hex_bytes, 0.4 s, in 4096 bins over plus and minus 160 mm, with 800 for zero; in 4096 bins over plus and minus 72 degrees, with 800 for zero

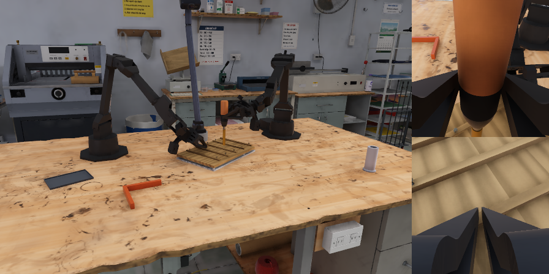R -3 427 1256, 66 67 34, 45 0 -89, 3. L 77 273 1191, -91 32 -28, -29 0 96, 30. Camera 1230, 0 29 96, 100 -1 0

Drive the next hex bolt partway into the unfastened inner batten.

87481B7DC8168007FBF588107D67BB805803801B2E
